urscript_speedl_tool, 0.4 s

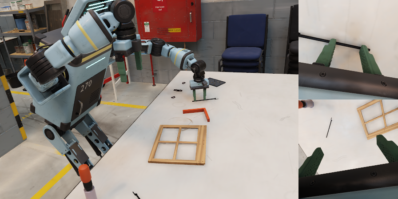R -96 302 896, 0 100 0, 40 0 92, 110. L 235 736 1532, 0 100 1, -100 0 -1, 50. Base. Camera 755, -5 42 91, 99 11 0

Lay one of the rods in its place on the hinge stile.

speedl(in_tool([0.000, 0.000, 0.000, 0.00, 0.00, 0.00]), a=5) # right
rq_move(0) # right
speedl(in_tool([0.015, 0.000, -0.004, 0.00, 0.00, 0.00]), a=5) # left
rq_move(139) # left
set_base([0.000, 0.000, 0.000])
